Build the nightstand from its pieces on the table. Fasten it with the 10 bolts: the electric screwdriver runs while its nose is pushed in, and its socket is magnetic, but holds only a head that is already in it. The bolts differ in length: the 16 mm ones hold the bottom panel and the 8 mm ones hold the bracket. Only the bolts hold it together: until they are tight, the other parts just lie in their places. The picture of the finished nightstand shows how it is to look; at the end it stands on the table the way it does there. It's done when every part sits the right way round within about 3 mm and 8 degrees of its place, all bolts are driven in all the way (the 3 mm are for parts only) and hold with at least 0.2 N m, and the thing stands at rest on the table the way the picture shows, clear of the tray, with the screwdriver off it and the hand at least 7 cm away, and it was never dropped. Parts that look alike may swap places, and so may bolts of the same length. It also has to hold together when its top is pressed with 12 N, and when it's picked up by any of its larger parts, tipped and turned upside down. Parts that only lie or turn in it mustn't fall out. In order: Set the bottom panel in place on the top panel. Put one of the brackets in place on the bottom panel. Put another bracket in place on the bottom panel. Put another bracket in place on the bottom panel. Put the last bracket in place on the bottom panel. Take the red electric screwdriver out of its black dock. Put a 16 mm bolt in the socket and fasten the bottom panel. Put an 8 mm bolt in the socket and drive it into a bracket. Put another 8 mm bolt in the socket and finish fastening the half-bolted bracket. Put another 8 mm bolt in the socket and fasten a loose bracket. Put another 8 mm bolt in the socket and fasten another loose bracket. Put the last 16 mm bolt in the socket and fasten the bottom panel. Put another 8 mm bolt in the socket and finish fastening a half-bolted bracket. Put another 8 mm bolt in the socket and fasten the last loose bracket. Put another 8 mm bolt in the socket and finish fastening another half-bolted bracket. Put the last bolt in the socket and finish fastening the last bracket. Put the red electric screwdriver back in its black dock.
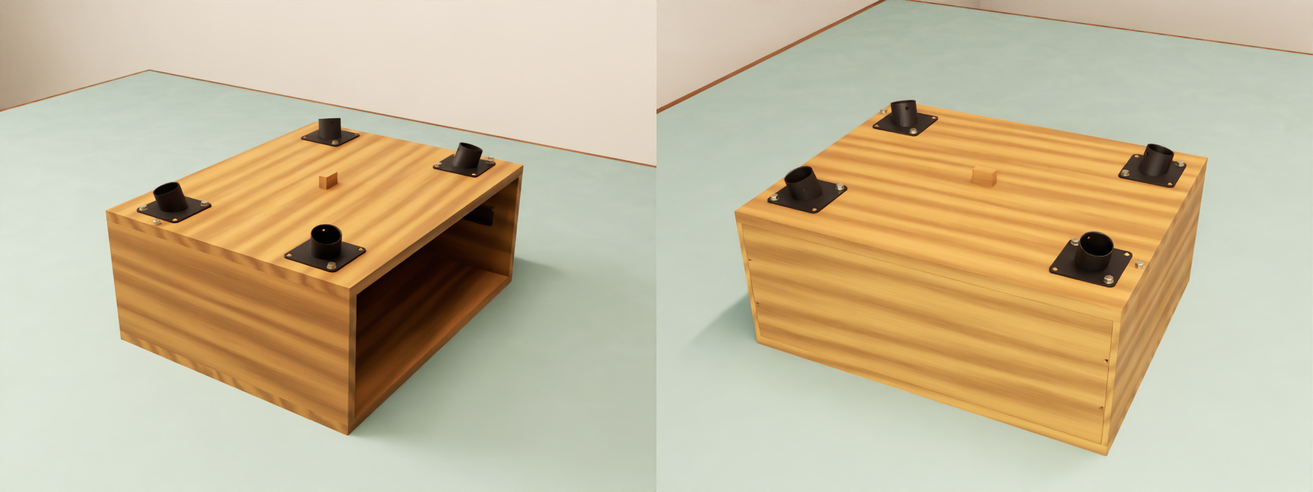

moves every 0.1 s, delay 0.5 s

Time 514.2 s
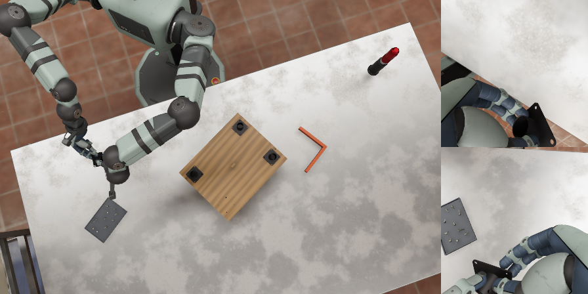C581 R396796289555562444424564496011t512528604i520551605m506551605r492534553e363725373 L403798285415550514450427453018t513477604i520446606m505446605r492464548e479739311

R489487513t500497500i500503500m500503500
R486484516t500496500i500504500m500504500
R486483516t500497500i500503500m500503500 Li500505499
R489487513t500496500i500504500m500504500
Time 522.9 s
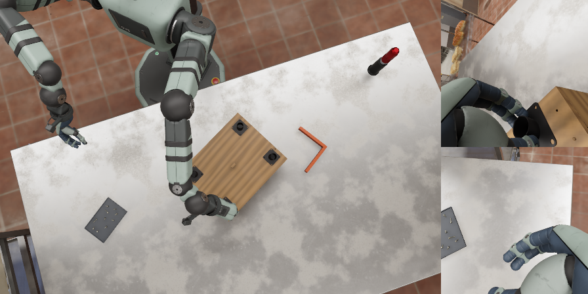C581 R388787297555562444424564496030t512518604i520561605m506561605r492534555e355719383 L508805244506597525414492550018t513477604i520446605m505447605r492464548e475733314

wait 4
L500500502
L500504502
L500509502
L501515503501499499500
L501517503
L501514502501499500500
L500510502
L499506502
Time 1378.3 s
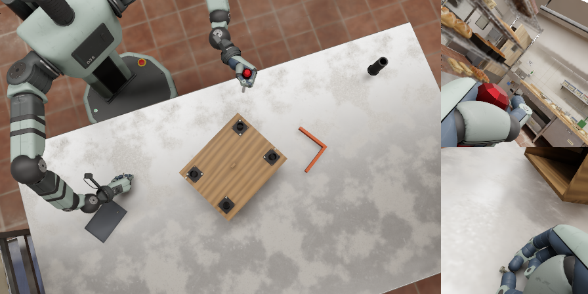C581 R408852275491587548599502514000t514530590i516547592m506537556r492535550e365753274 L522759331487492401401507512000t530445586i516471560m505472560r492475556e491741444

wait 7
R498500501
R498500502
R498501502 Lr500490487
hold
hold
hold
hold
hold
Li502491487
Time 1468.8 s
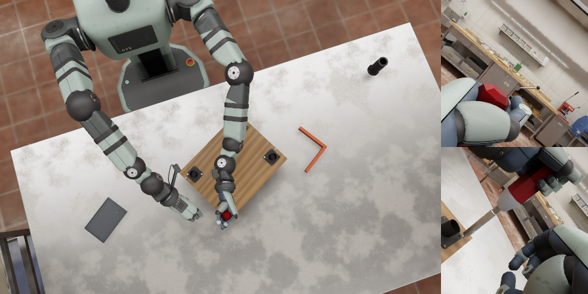C581 R482800241525594479573467440000t515531591i515549592m505536562r492534556e407740317 L499774229439491421421508560000t530445585i516471560m504472560r492475556e518764349

Lt498497498
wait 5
Lt499496498
hold
hold
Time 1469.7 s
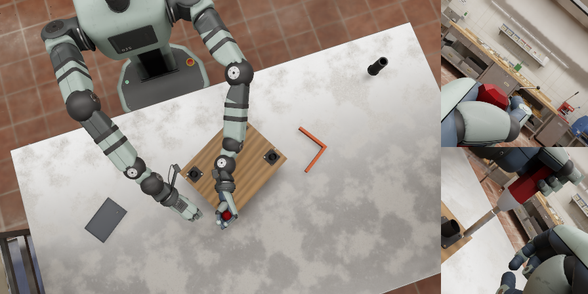C581 R482800241525594479573467440000t515531591i515549592m505536562r492534556e407740317 L499774229439491421421508560000t530445585i516471560m505472560r493475556e518764349

Lm500490489
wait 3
Li501491486
hold
L500498502
L501498503
L501499504
L501499504
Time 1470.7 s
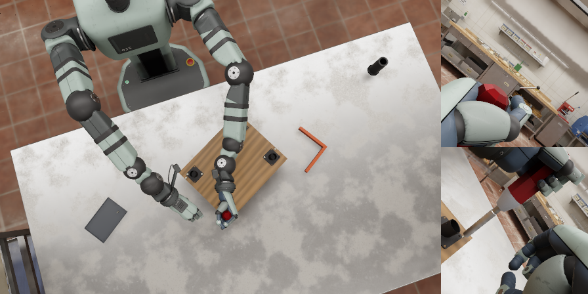C581 R482800241525594479573467440000t515531591i515549592m505536562r492534556e407740317 L499774229439491421421508560000t531445585i517471560m505472560r493475556e518764349

L501500503i502491486
L500501502
L499502502
L498503502
Lm499490489
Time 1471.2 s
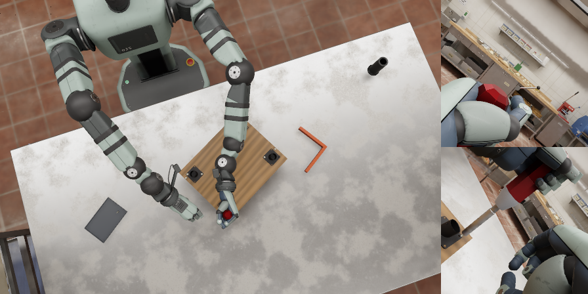C581 R482800241525594479573467440000t515531591i515549592m505536562r492534556e407740317 L500774229439491421421507560000t530445585i516471560m505472560r492475556e519764349

hold
hold
hold
hold
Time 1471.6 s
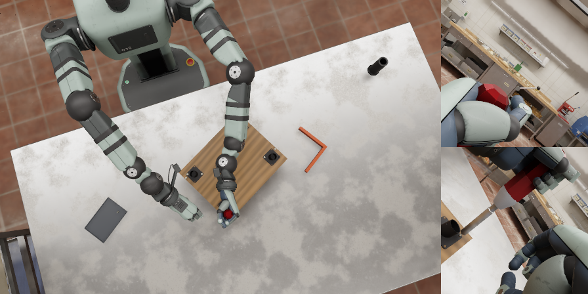C581 R482800241525594479573467440000t515531591i515549592m505536562r492534556e407740317 L501775230439491421421508560000t531445585i516471560m505472560r493475556e519765349

Lt498497499m500490489
hold
hold
hold
Lm501490489
hold
hold
Lt498496498
hold
hold
Lt498496497
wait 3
L499500501
L499498501m499490489
L499497502
L499495503
hold
hold
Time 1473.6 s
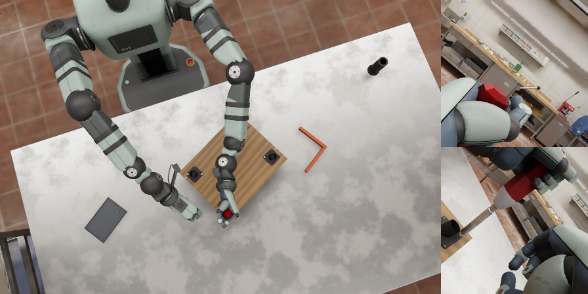C581 R482800241525594479573467440000t515531591i515549592m505536562r492534556e408740317 L500775229439491421421508560000t530445585i516471560m505472560r493475556e519765349

L497499502
L498500502500500500500
L498502501m501490490
L499502501t498497499
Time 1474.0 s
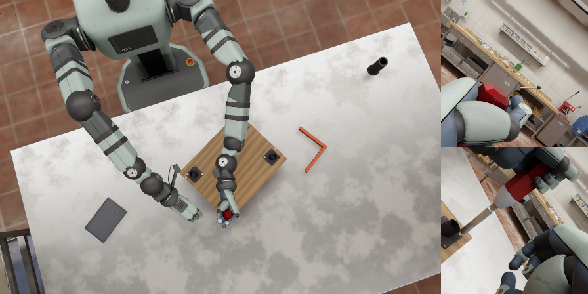C581 R482800241525594479573467440000t515531591i515549592m505536562r492534556e408740317 L501774229439492421421507560000t530445585i516471560m504472560r493475556e519764349

L498502502
hold
hold
hold
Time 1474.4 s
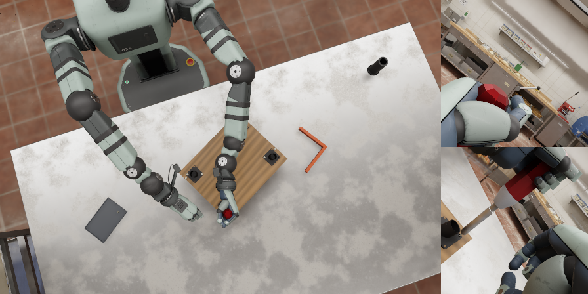C581 R482800241525594479573467440000t515531591i515549592m505536562r492534556e407740317 L500774230439491421421507560000t530445585i516471560m504472560r493475556e519764349

hold
Lm500491489
Lt498497498
hold
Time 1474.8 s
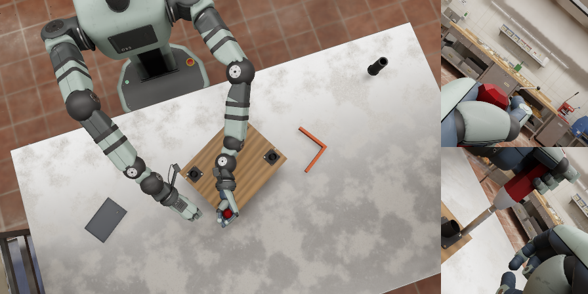C581 R482800241525594479573467440000t515531591i515549592m505536562r492534556e408740317 L500775230439491421421508560000t530445586i516471560m505472560r493475556e519764349

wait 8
Lm499491489
hold
hold
Lt498496498
L500499501
L499497501
L499496502
L499495502m500490489r500490488
L499495503
L498498503
L499501502m501491489
L499503501
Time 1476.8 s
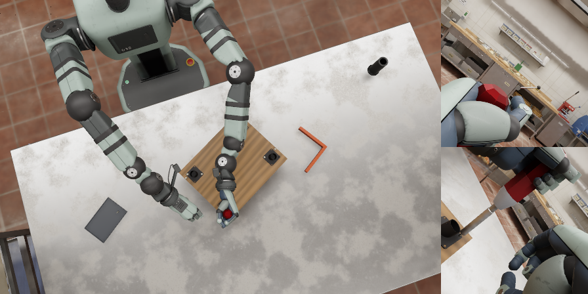C581 R482800241525594479573467440000t515531591i515549592m505536562r492534556e408740317 L500775230439492421421507560000t530445586i516471560m504472560r493475556e519764349

L498502501
L498500502t498496497
hold
Lr499490487
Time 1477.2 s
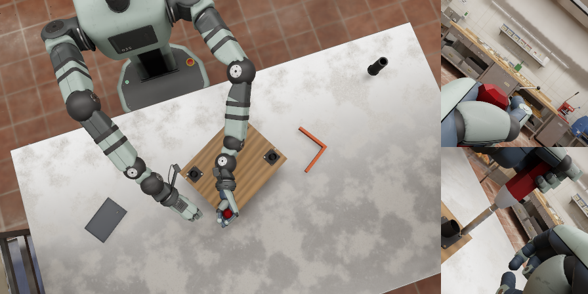C581 R482800241525594479573467440000t515531591i515549592m505536562r492534556e407740317 L500774230439491421421507560000t530445586i516471560m504472560r493475556e519764350

hold
L499499501t498497498
hold
hold
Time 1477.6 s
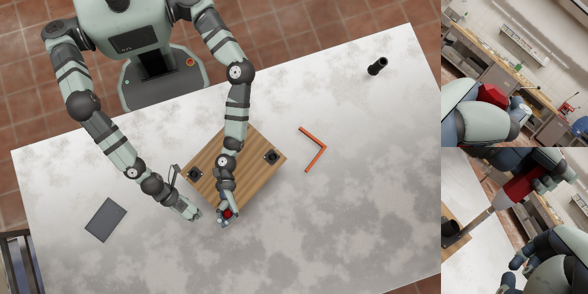C581 R482800241525594479573467440000t515531591i515549592m505536562r492534556e407740317 L500775230439491421421507560000t530445586i516471560m505472560r493475556e519765349

hold
Lt498497499
hold
L499500502r499490488
L499502502m500490489
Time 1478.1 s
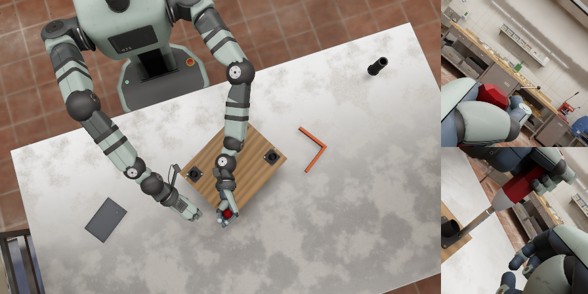C581 R482800241525594479573467440000t515531591i515549592m505536562r492534556e407740317 L500776230439491421421507560000t530445585i516471560m505472560r493475556e519765349

L498505502
L498507501
L499507501
hold
L499506501r498490487
Lm499491489
hold
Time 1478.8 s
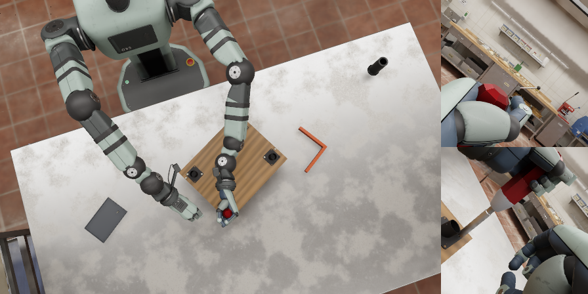C581 R482800241525594479573467440000t515531591i515549592m505536562r492534556e408740317 L500776230439491421421508560000t530445585i516471560m505472560r493475556e519765349

hold
L500505501
L500506501r499490487
hold
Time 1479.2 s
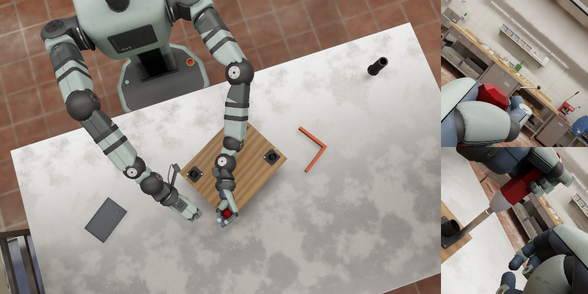C581 R482800241525594479573467440000t515531591i515549592m505536562r492534556e408740317 L500776230439491421421508560000t530445585i516471560m505472560r492475556e519765349

hold
L500506501t499497498m500490489
Lr500490487
L499507501
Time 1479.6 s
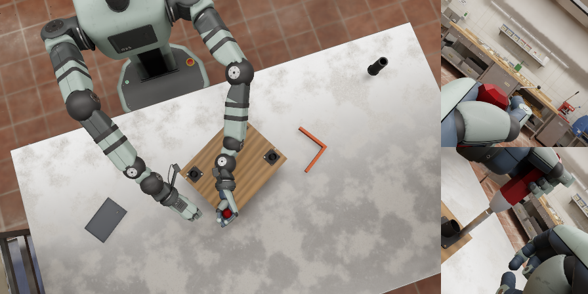C581 R482800241525594479573467440000t515531591i515549592m505536562r492534556e408740317 L500777230439491421421508560000t530445585i516471560m504472560r492475556e519766349

hold
Lm501491489
hold
hold
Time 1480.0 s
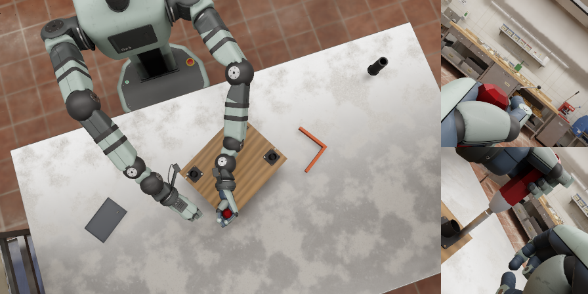C581 R482800241525594479573467440000t515531591i515549592m505536562r492534556e408740317 L500777230439491421421508560000t530445585i516471560m504472560r492475556e518766349

L500506502
L500507502
Lr499490487
L499506501
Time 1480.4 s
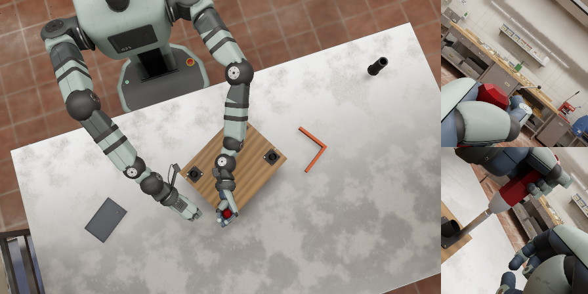C581 R482800241525594479573467440000t515531591i515549592m505536562r492534556e408740317 L500777230439492421421508560000t531445585i516471560m505472560r493475556e518766349

L499506501
Lm499490489
L499507501
hold
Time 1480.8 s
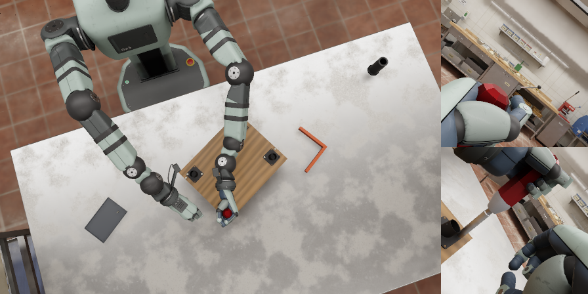C581 R482800241525594479573467440000t515531591i515549592m505536562r492534556e408740317 L500777230439491421421508560000t531445585i516471560m505472560r493475556e518766349

hold
hold
Lt498496499
hold
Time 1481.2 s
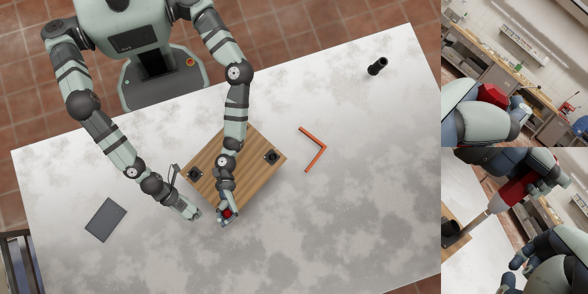C581 R482800241525594479573467440000t515531591i515549592m505536562r492534556e408740317 L500777230439492421421508560000t531445585i516471560m505472560r493475556e518766349

hold
hold
L500507502
Lt498496497m500491488
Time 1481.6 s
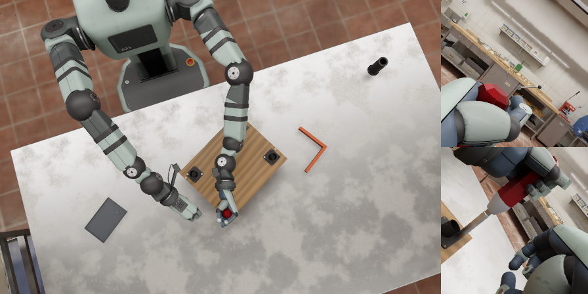C581 R482800241525594479573467440000t515531591i515549592m505536562r492534556e408740317 L500778230439492421420508560000t531445585i516471560m504472560r493475556e518766349

hold
Lr498490487
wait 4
Lr499490487
Lm501491489
hold
L499505501
L499502501
L499496501
L500488502t497496498m500491489r500490486
L500482502
L499473502
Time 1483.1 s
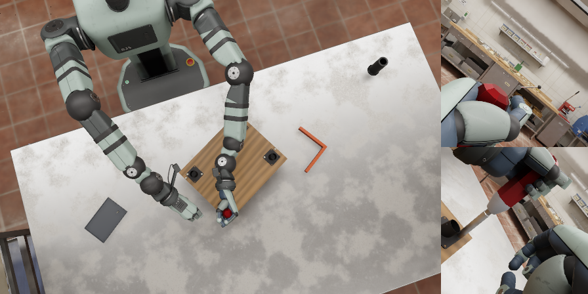C581 R482800241525594479573467440000t515531591i515549592m505536562r492534556e408740317 L500778230439492421421508560000t531445585i516471560m505472560r492475556e518766349

L498478503
L498484502t498497498
L499492501m499491489r499490487
L499496501
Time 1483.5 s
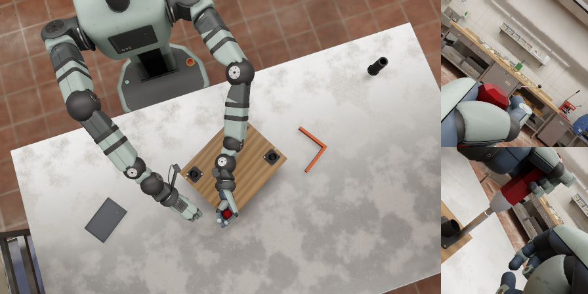C581 R482801241525594479573467440000t515531591i515549592m505536562r492534556e408740317 L500776230439492421421507560000t530445585i516471560m505472560r492475556e519765349

hold
hold
hold
hold
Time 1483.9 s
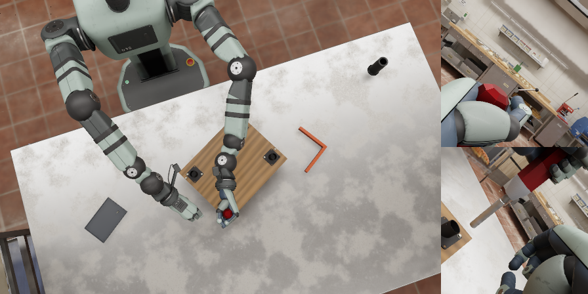C581 R482800241525594479573467440000t515531591i515549592m505536562r492534556e407740317 L500768230439491421421507560000t530445586i516471560m505472560r493475556e520760350

hold
hold
Lm501490489
hold
hold
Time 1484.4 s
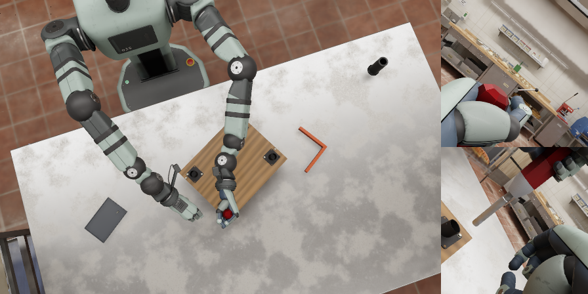C581 R482800241525594479573467440000t515531591i515549592m505536562r492534556e407740317 L500767230439491421421507560000t530445585i516471560m504472560r493475556e520760350

hold
hold
Li502492485
hold
Lt499497498
hold
Lm500490489
hold
hold
Li502491486
Lt498496498
Lm499490489
hold
hold
hold
hold
hold
Lm500490489r499490488
hold
hold
Lm501490489
Li501491486
hold
hold
hold
hold
hold
hold
hold
Li502491486m500490489
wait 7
Lm499490489
hold
hold
hold
Li502491487
Lm500490489
hold
hold
Lm501490489
hold
hold
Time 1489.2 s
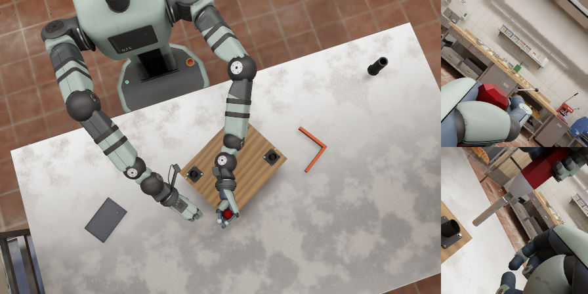C581 R482800241525594479573467440000t515531591i515549592m505536562r492534556e407740317 L500767230439491421421507560000t530445585i516471560m504472560r492475556e520760350

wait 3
R496500502 L499498504
R491502503501501499500 L501497509t498495498
R483504503503502499500 L504495519
R472508503505503499500 L506493530
R462511503506504498500 L509491539500500499500m500490489
R455514504508504497500 L511490545
R451516504509505497500 L512489548
R449516503509505498500 L512490549
